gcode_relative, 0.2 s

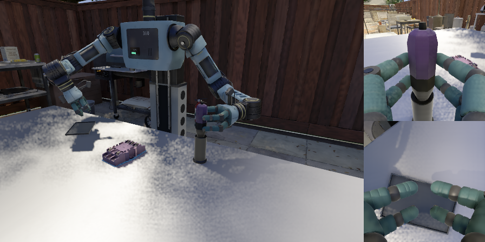R 408 -94 68, -35 25 -90, 58 82 0, 14, tips 19 -15 109, 19 15 109, -19 15 109, -19 -15 109. L 404 468 140, 86 -50 -5, -50 -86 -1, 27, tips 19 19 130, 19 -24 131, -19 -23 131, -19 19 130. Base. Camera 998 734 375, -82 -47 -34, -50 87 1

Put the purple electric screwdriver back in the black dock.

T1 G91 G1 X0.0 Y0.0 Z0.0 A0.0 B0.0 C0.0 S13.7
T2 G91 G1 X-0.1 Y0.0 Z-1.2 A0.0 B0.0 C0.0 S11.6
